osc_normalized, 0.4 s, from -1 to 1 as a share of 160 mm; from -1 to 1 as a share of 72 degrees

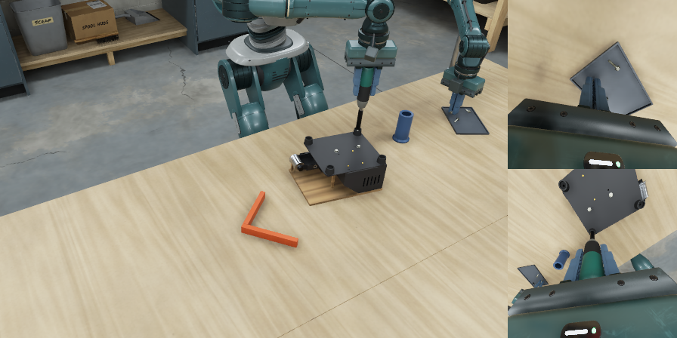R 507 -91 215, 0 0 -100, -51 -86 0, 30. L 484 331 15, 0 0 -100, 99 14 0, 3. Base. Camera 1260 -852 794, -67 40 -63, 51 86 0

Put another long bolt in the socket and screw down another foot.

[0.002, -0.007, -0.013, 0.000, 0.000, 0.000, 1.00, 0.000, 0.000, 0.000, 0.000, 0.000, 0.000, 1.00, 0.000, 0.000, 0.000]
